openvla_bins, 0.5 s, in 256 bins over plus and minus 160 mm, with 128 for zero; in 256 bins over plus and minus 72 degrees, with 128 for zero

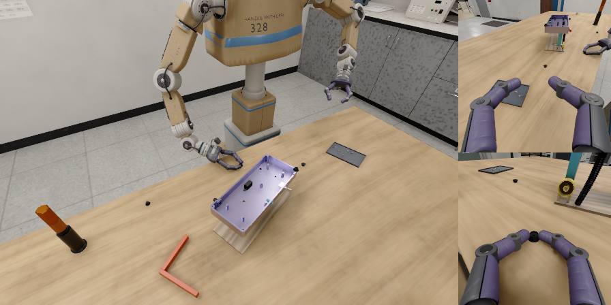R 44 50 991, 92 39 1, -27 66 -70, 11, tips 0 -15 145, 0 13 146. L 489 -244 1033, -41 81 -42, -90 -28 33, 39, tips 0 28 146, 0 -28 147. Base. Camera 717, -2 -74 -68

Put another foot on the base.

126 122 120 128 128 128 18 128 128 128 128 128 128 128 128 128 128 128 128 79 128 128 128 128 128 128 128 128 128
